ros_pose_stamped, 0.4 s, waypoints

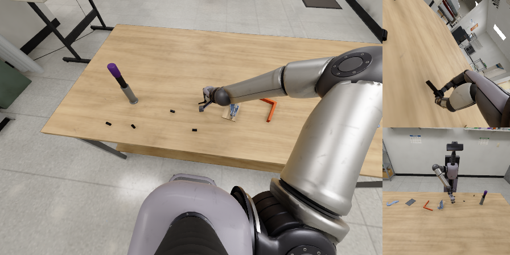R 531 -11 44, 13 2 -99, 89 43 12, 7, tips 12 25 105, 13 49 105, 6 38 53, -9 36 47. Base. Head 8 64. Camera 112 8 572, 43 6 -90, 14 -99 0
pose: {position: {x: 0.5311, y: -0.0114, z: 0.0437}, orientation: {x: 0.531, y: 0.845, z: 0.043, w: 0.047}}
gripper: {position: 0.0067}
thumb: {thumb_x: 0.0124, thumb_y: 0.0246, thumb_z: 0.1048}
index: {index_x: 0.0132, index_y: 0.0495, index_z: 0.1055}
middle: {middle_x: 0.0055, middle_y: 0.0382, middle_z: 0.0526}
ring: {ring_x: -0.0087, ring_y: 0.0360, ring_z: 0.0467}
base: {forward: 0.0000, left: 0.0000, turn_left: 0.000}
head: {pan: 0.138, tilt: 1.117}

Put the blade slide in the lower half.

pose: {position: {x: 0.5423, y: -0.0617, z: 0.0504}, orientation: {x: 0.296, y: 0.954, z: 0.023, w: 0.043}}
gripper: {position: 0.0000}
thumb: {thumb_x: 0.0141, thumb_y: 0.0378, thumb_z: 0.1013}
index: {index_x: 0.0152, index_y: 0.0376, index_z: 0.1013}
middle: {middle_x: 0.0055, middle_y: 0.0382, middle_z: 0.0525}
ring: {ring_x: -0.0087, ring_y: 0.0358, ring_z: 0.0469}
base: {forward: 0.0000, left: -0.0001, turn_left: 0.000}
